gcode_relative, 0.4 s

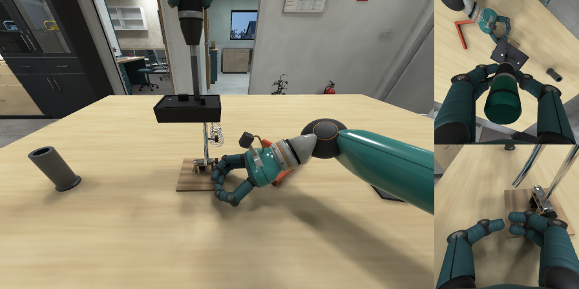R 413 6 18, 0 84 -54, 100 1 1, 6, tips 0 -12 129, 12 11 131, -12 11 130. L 461 39 340, 0 -1 -100, -51 86 -1, 22, tips 0 19 144, 12 -20 146, -12 -20 145. Base. Head 0 35. Camera 194 0 286, 82 0 -57, 0 -100 0

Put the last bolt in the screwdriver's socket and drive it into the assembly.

T1 G91 G1 X0.0 Y0.0 Z0.0 A0.0 B0.0 C0.0 S15.3
T2 G91 G1 X0.2 Y-0.7 Z-3.8 A0.0 B0.0 C0.0 S6.6
T2 M100 (middle) 0.0 -0.9 1.7
